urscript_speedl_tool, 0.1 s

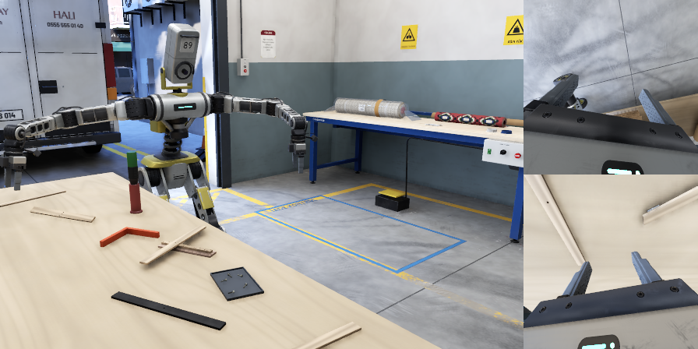R -984 447 1651, -11 98 -14, 79 0 -61, 72. L 164 459 1974, 0 100 -1, 15 -1 -99, 110. Base. Camera 1306, 0 24 97, 100 1 0

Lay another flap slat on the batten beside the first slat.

speedl(in_tool([0.000, 0.000, 0.000, 0.00, 0.00, 0.00]), a=5) # right
rq_move(88) # right
speedl(in_tool([0.000, 0.000, 0.000, 0.00, 0.00, 0.00]), a=5) # left
rq_move(1) # left
set_base([-0.172, 0.000, 0.00])
